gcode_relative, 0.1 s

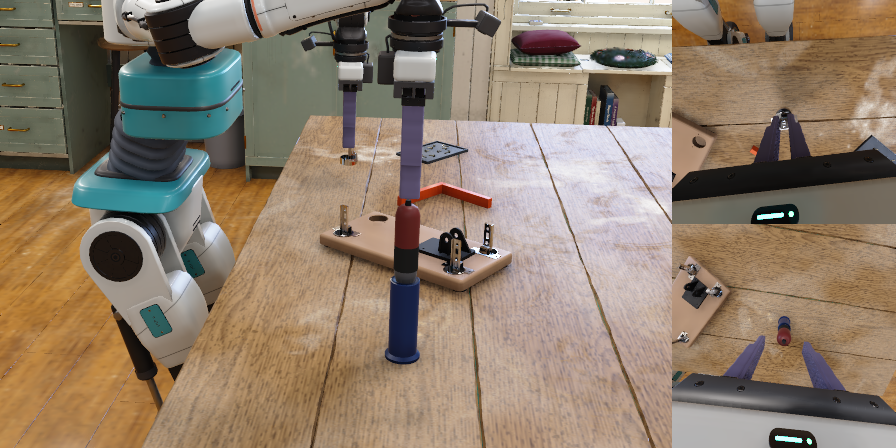R 476 -546 256, 0 0 -100, -1 -100 0, 70. L 340 143 103, -1 1 -100, -9 100 1, 15. Base. Camera 485 -1640 619, -9 93 -36, 100 10 1

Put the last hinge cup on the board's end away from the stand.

T2 G91 G1 X5.8 Y-16.3 Z2.0 A-0.1 B-0.1 C-9.1 S0.2
